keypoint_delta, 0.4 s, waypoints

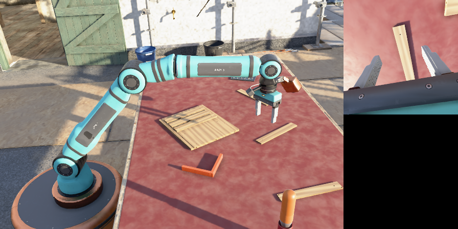R 346 707 1174, 0 100 -1, -54 1 84, 76. Base. Camera 832, -4 49 87, 100 8 0

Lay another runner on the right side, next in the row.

R516543510488500518511500482
